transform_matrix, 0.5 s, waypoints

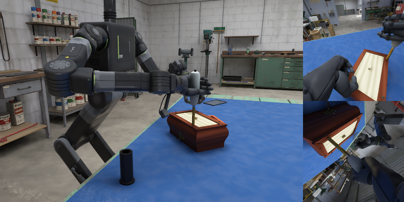R 536 -219 234, 93 36 -9, -37 91 -18, 0, tips 18 67 115, 21 78 126, 5 42 121, -12 59 120, -28 66 108. L 445 -50 132, 0 -51 -86, -100 -1 0, 2, tips 17 -34 107, 18 -59 108, 6 -43 74, -10 -40 66, -21 -39 59. Base. Camera 632 -1066 401, -35 91 -24, 93 36 -1
right matrix: -0.017 -0.370 0.929 0.536 -0.202 0.911 0.359 -0.219 -0.979 -0.182 -0.090 0.234; gripper: 0.000; thumb: 0.018 0.067 0.115; index: 0.021 0.078 0.126; middle: 0.005 0.042 0.121; ring: -0.012 0.059 0.120; little: -0.028 0.066 0.108
left matrix: 0.007 -1.000 0.003 0.445 -0.860 -0.008 -0.511 -0.050 0.511 0.001 -0.860 0.132; gripper: 0.002; thumb: 0.017 -0.034 0.107; index: 0.018 -0.059 0.108; middle: 0.006 -0.043 0.074; ring: -0.010 -0.040 0.066; little: -0.021 -0.039 0.059
base: 0.000 0.000 0.000

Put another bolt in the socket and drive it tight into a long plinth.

right matrix: -0.013 -0.369 0.929 0.536 -0.201 0.912 0.359 -0.218 -0.980 -0.182 -0.086 0.230; thumb: 0.019 0.085 0.103; index: 0.020 0.073 0.126; middle: 0.005 0.034 0.117; ring: -0.012 0.060 0.120
left matrix: 0.000 -1.000 0.000 0.446 -0.855 0.000 -0.519 -0.050 0.519 0.000 -0.855 0.132; middle: 0.006 -0.043 0.075; ring: -0.010 -0.040 0.067
